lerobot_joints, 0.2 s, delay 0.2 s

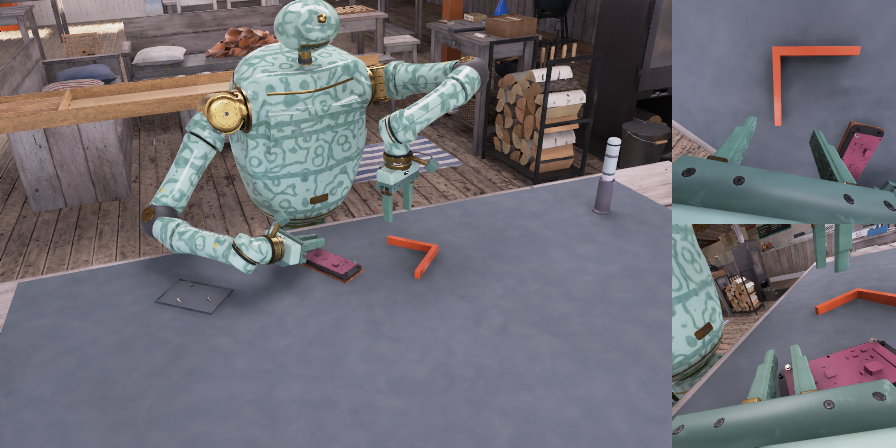R joints 29 46 -28 104 -84 89 -108, 410 -138 805, -22 95 -24, 98 22 -2, 18. L joints 119 20 -106 104 -106 91 73, 485 53 864, -1 0 -100, 34 -94 0, 68. Torso joints 197. Base. Camera 1531 -666 1503, -78 41 -47, 49 87 -5
{"right_j1.pos": 29.1, "right_j2.pos": 46.4, "right_j3.pos": -28.1, "right_j4.pos": 104.4, "right_j5.pos": -84.4, "right_j6.pos": 89.0, "right_j7.pos": -107.8, "right_grip.pos": 16, "left_j1.pos": 118.9, "left_j2.pos": 20.3, "left_j3.pos": -106.5, "left_j4.pos": 103.6, "left_j5.pos": -106.5, "left_j6.pos": 90.5, "left_j7.pos": 73.3, "left_grip.pos": 62, "t1.pos": 196.7, "forward.pos": 0.0, "left.pos": 0.0, "turn_left.pos": 0.0}

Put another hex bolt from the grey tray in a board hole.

{"right_j1.pos": 29.4, "right_j2.pos": 55.9, "right_j3.pos": -20.6, "right_j4.pos": 116.6, "right_j5.pos": -84.2, "right_j6.pos": 83.4, "right_j7.pos": -70.8, "right_grip.pos": 16, "left_j1.pos": 118.9, "left_j2.pos": 20.3, "left_j3.pos": -106.5, "left_j4.pos": 103.6, "left_j5.pos": -106.5, "left_j6.pos": 90.5, "left_j7.pos": 73.3, "left_grip.pos": 62, "t1.pos": 196.8, "forward.pos": 0.0, "left.pos": 0.0, "turn_left.pos": 0.0}
